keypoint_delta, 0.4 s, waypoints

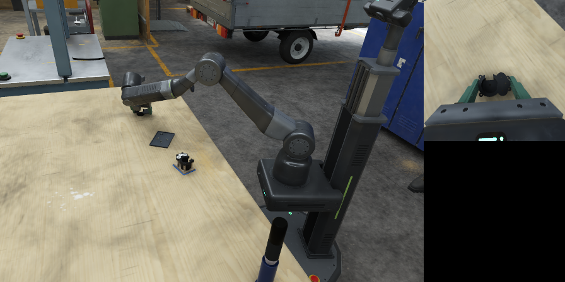R -288 708 1334, 5 85 52, 100 -1 -9, 68. Base. Camera 1488, 3 54 84, 100 -6 0

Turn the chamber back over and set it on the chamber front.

R499483491519504497498504487 B500500500
